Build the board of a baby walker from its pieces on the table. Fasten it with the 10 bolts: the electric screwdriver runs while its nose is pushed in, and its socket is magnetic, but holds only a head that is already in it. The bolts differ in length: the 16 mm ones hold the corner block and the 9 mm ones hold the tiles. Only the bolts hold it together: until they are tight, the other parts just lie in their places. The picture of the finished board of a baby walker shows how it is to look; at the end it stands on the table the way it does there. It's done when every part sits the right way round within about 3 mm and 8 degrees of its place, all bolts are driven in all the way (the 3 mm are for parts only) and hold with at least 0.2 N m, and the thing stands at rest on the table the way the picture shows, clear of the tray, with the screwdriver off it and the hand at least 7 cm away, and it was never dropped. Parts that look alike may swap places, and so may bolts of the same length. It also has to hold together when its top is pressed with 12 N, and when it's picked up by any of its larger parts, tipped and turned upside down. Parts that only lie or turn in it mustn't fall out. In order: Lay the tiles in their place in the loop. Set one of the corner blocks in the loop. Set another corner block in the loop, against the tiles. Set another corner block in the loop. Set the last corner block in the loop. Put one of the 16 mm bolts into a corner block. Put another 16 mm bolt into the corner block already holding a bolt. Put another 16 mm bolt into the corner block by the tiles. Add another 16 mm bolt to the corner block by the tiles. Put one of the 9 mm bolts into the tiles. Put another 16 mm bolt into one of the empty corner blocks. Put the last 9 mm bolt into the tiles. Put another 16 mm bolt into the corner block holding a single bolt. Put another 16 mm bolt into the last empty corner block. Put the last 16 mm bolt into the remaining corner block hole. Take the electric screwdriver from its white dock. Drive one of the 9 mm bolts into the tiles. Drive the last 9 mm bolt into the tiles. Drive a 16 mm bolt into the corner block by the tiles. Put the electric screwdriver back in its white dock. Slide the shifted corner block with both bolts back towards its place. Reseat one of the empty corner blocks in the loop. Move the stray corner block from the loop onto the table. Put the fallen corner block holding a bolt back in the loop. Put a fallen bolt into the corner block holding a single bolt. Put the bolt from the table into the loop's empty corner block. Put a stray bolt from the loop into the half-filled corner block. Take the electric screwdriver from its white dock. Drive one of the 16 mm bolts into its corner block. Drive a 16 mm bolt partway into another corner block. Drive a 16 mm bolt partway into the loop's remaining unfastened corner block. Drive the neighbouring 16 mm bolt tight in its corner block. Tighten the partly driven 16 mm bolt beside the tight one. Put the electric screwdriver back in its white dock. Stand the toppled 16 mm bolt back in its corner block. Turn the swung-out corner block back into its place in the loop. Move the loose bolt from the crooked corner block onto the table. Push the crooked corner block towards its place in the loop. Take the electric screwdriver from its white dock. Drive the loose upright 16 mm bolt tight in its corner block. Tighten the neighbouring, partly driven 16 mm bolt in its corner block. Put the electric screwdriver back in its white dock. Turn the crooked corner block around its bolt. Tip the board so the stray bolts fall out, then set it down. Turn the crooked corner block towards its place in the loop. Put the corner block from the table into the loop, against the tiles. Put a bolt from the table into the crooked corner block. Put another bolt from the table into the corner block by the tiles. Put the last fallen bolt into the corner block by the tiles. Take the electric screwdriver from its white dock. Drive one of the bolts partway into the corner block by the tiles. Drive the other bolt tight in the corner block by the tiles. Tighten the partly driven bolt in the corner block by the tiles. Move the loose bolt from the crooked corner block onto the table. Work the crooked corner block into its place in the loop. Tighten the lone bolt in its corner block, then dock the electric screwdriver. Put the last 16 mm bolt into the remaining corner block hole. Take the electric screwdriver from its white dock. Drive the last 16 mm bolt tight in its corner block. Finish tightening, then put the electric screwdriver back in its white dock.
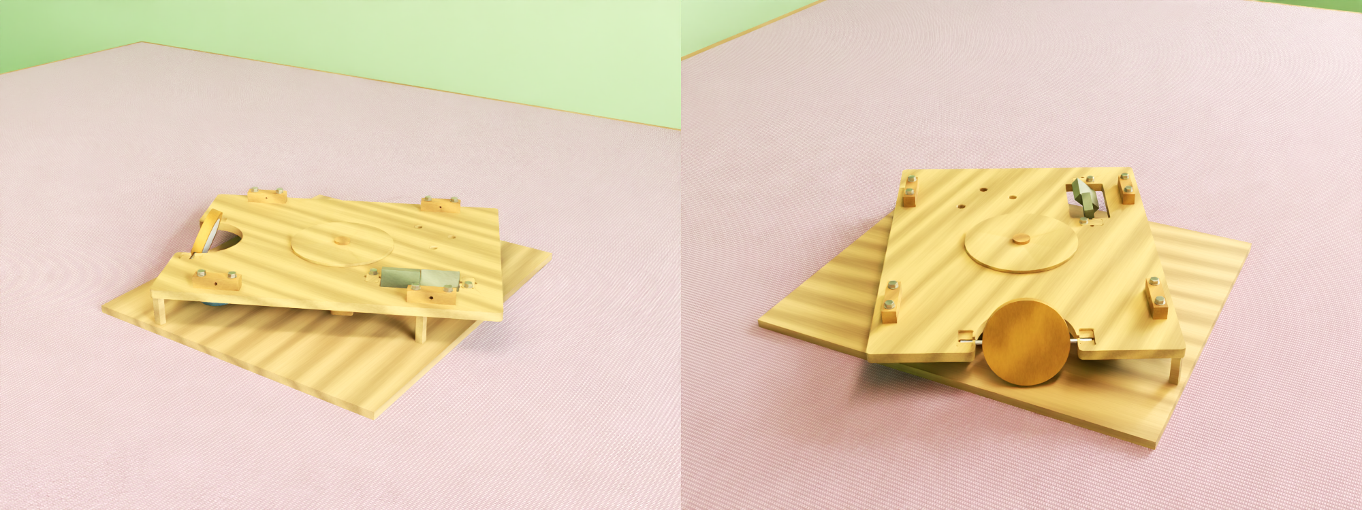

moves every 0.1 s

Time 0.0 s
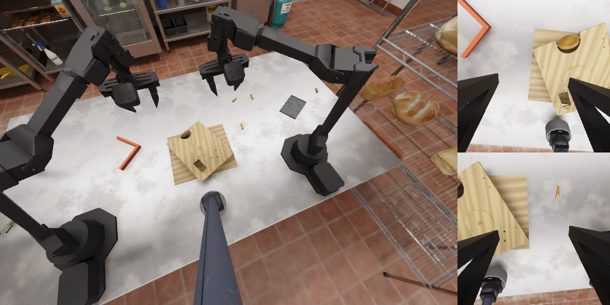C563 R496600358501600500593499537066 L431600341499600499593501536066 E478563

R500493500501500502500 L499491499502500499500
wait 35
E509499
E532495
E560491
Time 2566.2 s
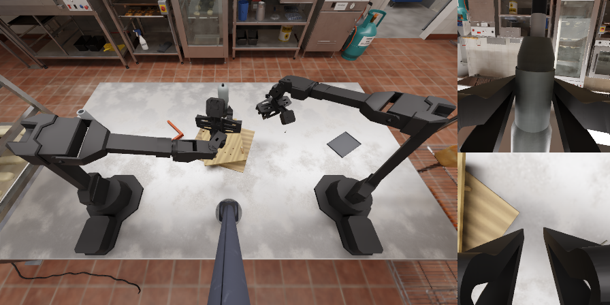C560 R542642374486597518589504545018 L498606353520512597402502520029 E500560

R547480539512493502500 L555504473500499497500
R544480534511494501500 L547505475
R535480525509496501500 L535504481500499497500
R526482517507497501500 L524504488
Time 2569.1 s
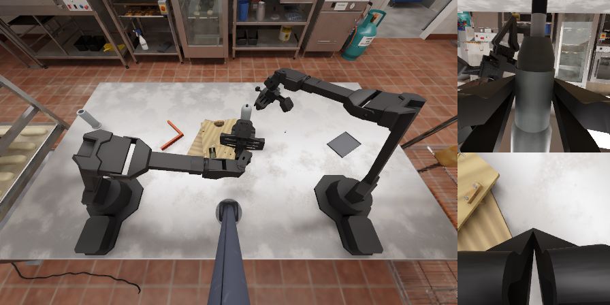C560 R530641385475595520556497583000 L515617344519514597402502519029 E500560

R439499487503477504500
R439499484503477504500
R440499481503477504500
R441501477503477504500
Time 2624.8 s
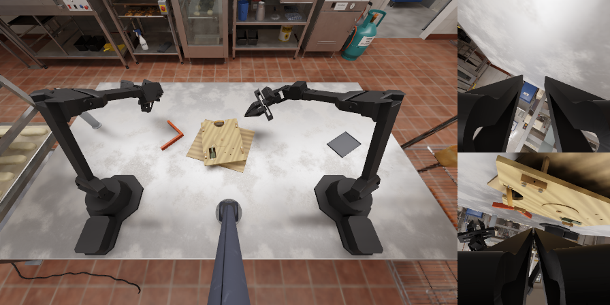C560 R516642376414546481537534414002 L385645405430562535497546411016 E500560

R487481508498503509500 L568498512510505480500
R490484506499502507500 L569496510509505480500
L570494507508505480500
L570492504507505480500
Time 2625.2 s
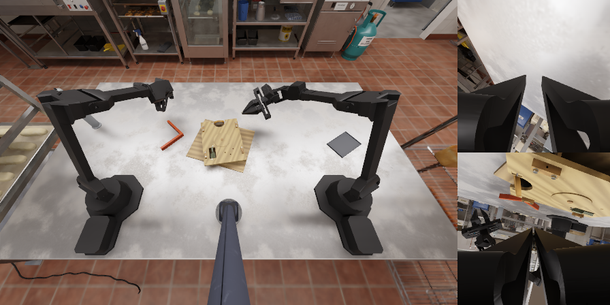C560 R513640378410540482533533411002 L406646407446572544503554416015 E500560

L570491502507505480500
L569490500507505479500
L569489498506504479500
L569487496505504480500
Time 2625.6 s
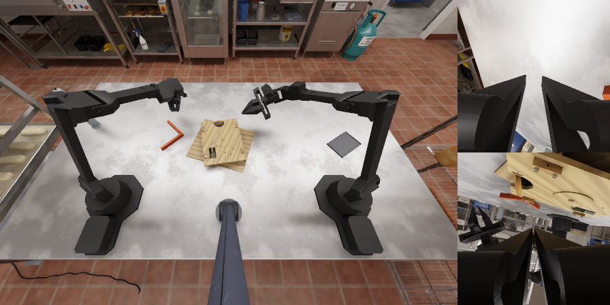C560 R513639378410540482532533411002 L427646406465579550511557418015 E500560

L569486494505504480500
L569485491504505480500
L568484489504505479500
L567482486503505479500
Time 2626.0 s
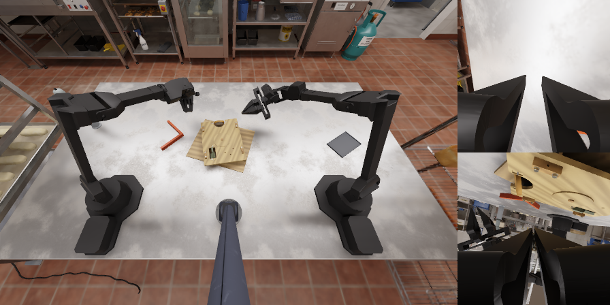C560 R513639378410540482532533411002 L448644403483583553518556419015 E500560

L566480484502504479500
L565477481502504480500
L565476479501504480500
L564476478501504480500
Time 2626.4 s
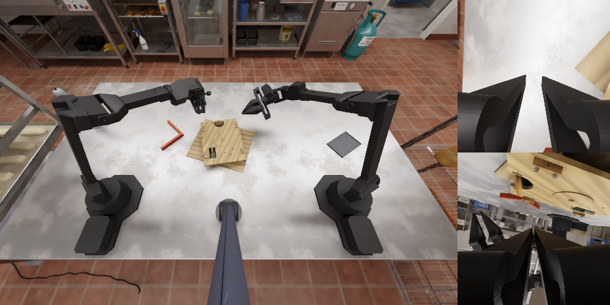C560 R513639378410540482532533411002 L467640397503584554526552418015 E500560

L563475477500504480500
L561474476500504480500
L559472474499504480500
L558471472499505480500
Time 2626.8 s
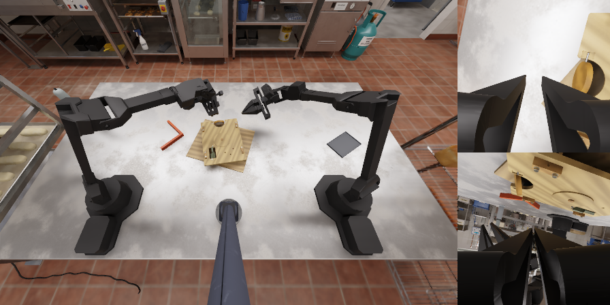C560 R513639378410540482532533411002 L485635388521583552532544416015 E500560

L557471471498505480500
L556472470498504480500
L554474469497504481500
L549480475498503483500
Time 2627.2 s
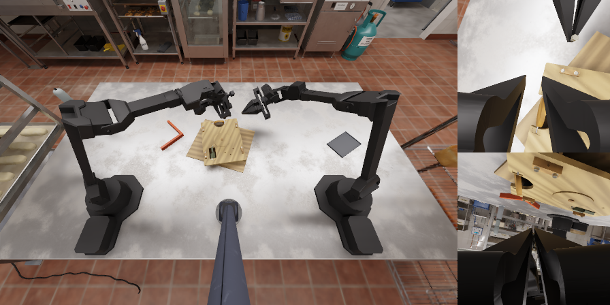C560 R513639378410540482532533411002 L502630379539579548536535413015 E500560

L542487483498503487500
L532494494499502490500
L521497504
L513496507
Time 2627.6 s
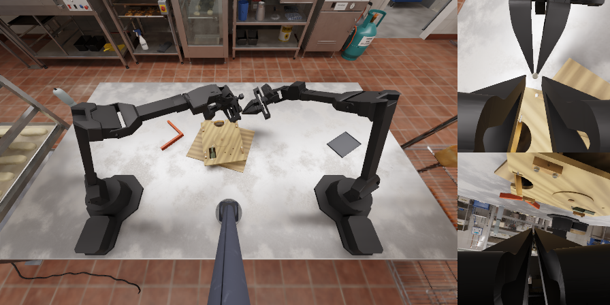C560 R513639378410540482532533411002 L513630374548576544536529411015 E500560

L507493506502500497500
hold
hold
hold
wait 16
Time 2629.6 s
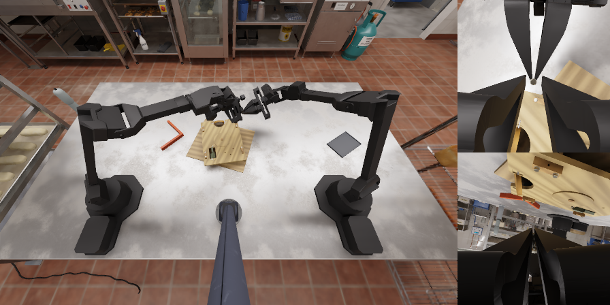C560 R513639378410540482532533411002 L514632375548576544536529411015 E500560

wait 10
L503489504
L504490505
L504491506
L505491506
L505490506
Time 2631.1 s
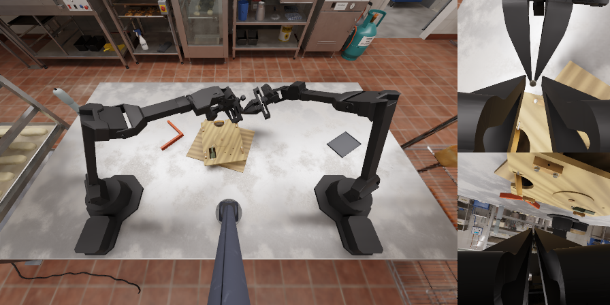C560 R513639378410540482532533411002 L514633375548576544536529411015 E500560

L504490506
L504490505
L504490505
hold
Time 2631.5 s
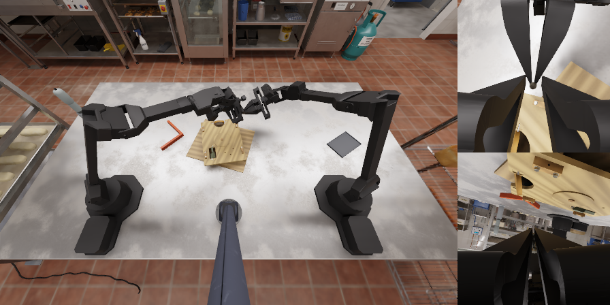C560 R513639378410540482532533411002 L515633376548576544536529411015 E500560

L504489505502500497485
hold
hold
hold
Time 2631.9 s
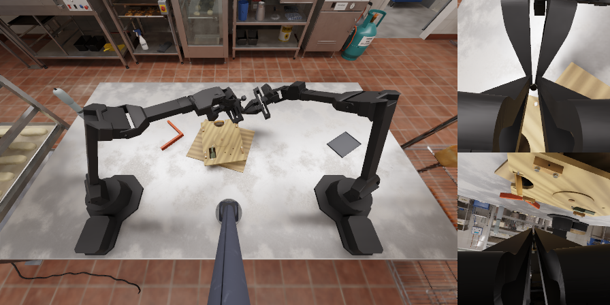C560 R513639378410540482532533411002 L515634376548576544536529411006 E500560

hold
hold
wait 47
R497490500502499502514
R498489500502500502509 L502486502
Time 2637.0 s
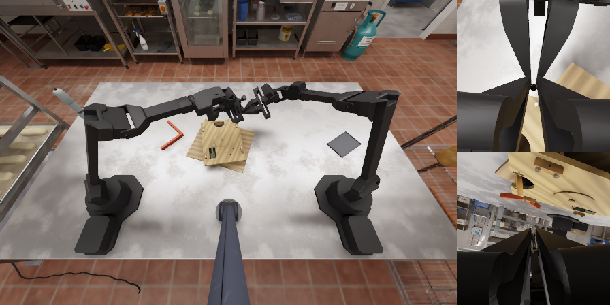C560 R513639378410540482532533411009 L515634377548576544536529411006 E500560

R498487500 L502483502502500497500
R499486501 L502481502
hold
R503484501503500502500
R509479501
R517477499506498501500 L500478498
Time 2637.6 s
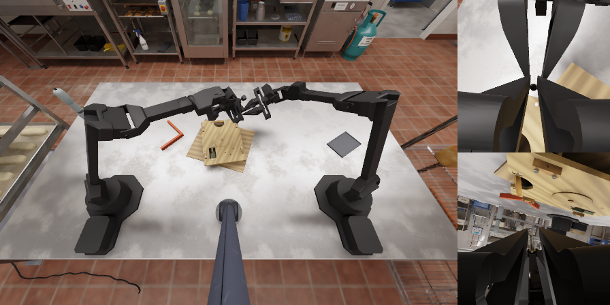C560 R514639378410540482533533411011 L515633377548576544536529411006 E500560

R524475498511495499500 L498472493501500496500
R524478495516492496500 L497471482499500496500
R519483491519489494500 L499472468496500497500
R514487487520487493500 L503478453492501498500
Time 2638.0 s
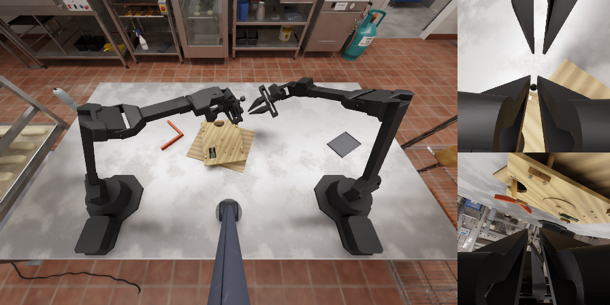C560 R521638376414548480542542420011 L514632372547578542537525411006 E500560

R511489486521486492500 L507488442488501499500
R510490485521485492500 L509495436486501500500
R511491485521485492519 L509497435485501501500
R512491487521485493500 L507498437485501501500
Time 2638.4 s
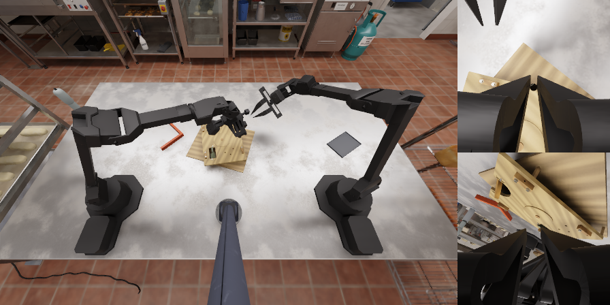C560 R525639372423560477559552438018 L517638352544586527535511407006 E500560

R513492489521485493500 L504499439486501502500
R514491491521485493500 L501506449488500502500
R514491491521485492500 L500516462491500502500
R514490492521485492500 L500517476494500501500
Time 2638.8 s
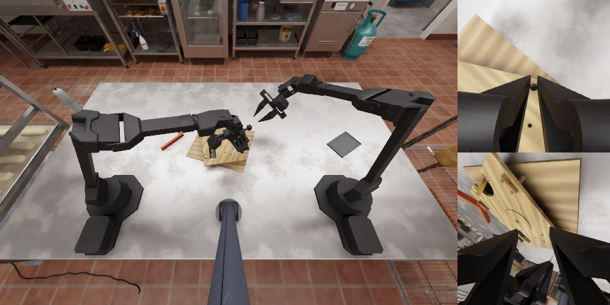C560 R530641369434572478573555460030 L517645336539591515534500406006 E500560

R515490493521484492500 L501515489
R515490495520484493500 L502510497
R516489496520484493500
R516489497520484493500 L502498500
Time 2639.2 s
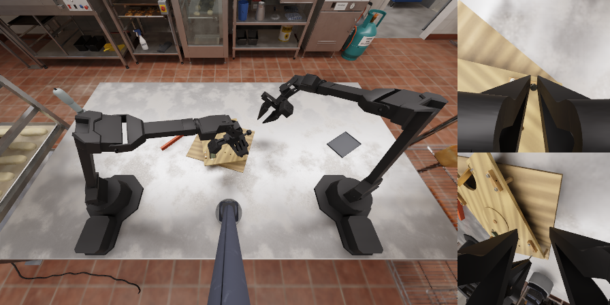C560 R535641367445581482583553485030 L517649335539591513534499406006 E500560

R516488497520484492500
R516487498519483492500
R516486500519483492500
R517485501519483492500
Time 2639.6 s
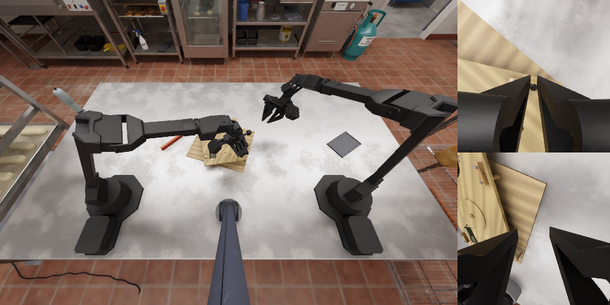C560 R540641366456589488589545510030 L517649335539591513535499406006 E500560

R518485502519483492500
R518485502519483492500 L502495500
R518484503518483491500
R517483504518483491500
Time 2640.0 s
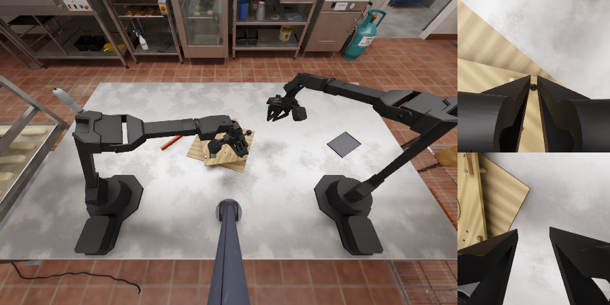C560 R546640367468595497589531534030 L517649335539591513535499406006 E500560

R517483505518483491500
R517482505518483491500
R518481506518483491500
R517480506517484491500
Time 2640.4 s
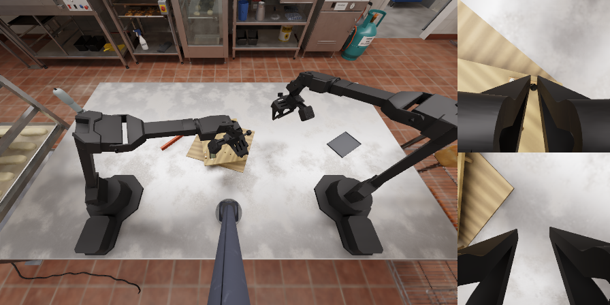C560 R552637368479597508582514555030 L517649335539591513535499406006 E500560

R516480507516485491500
R513482506513488493500
R509484504510491495500
R506486503508494497500
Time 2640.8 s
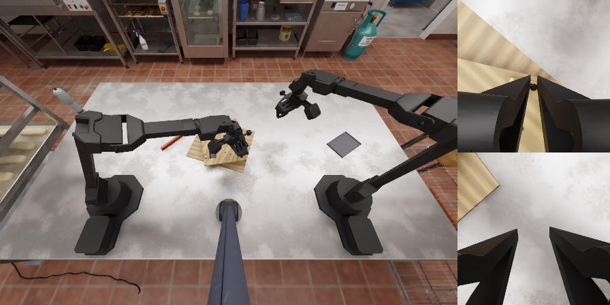C560 R556635370486598516575500566030 L517649335539591513535499406006 E500560

hold
hold
hold
R499489500
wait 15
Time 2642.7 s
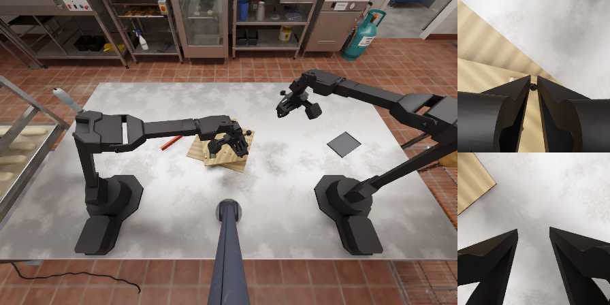C560 R557635370487598518574497567030 L517650335539591513535499406006 E500560

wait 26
L502494501
L502496502
L501497503
L501499503
L500499503
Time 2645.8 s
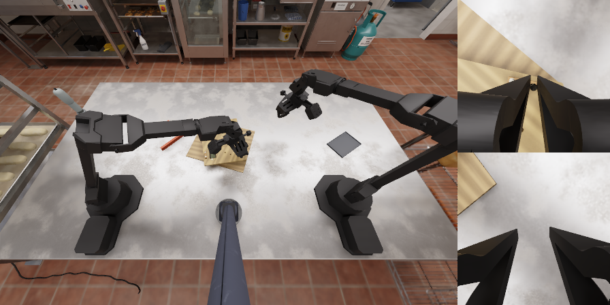C560 R557635370487598518574497567030 L517650335539591513535499406006 E500560

L501499502
L501499502
hold
L501499501
